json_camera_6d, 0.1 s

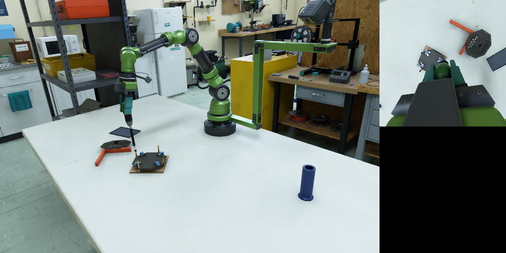R -266 -67 1131, -10 96 26, -57 -27 78, 37. Camera 590, -6 -92 -38
{"arm": {"position": [-0.266, -0.067, 1.131], "rotation": [-0.816, 0.067, -0.574, -0.569, -0.272, 0.776], "gripper": 0.037}}

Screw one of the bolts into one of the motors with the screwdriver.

{"arm": {"position": [-0.246, -0.058, 1.114], "rotation": [-0.797, 0.099, -0.596, -0.598, -0.271, 0.754], "gripper": 0.000}}
